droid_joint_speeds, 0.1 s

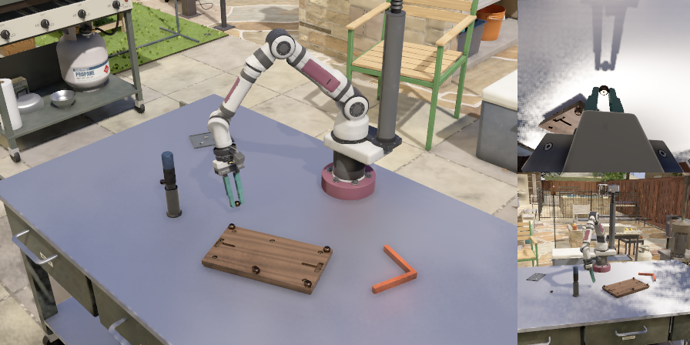R joints 30 40 105 8 50 47, 354 -134 51, 3 27 -96, -96 28 5, 18. Camera 1370 1070 1114, -58 -63 -52, -72 69 -3

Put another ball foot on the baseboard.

[-0.60, -0.17, 0.27, 0.24, -0.27, 0.39, 1.00]
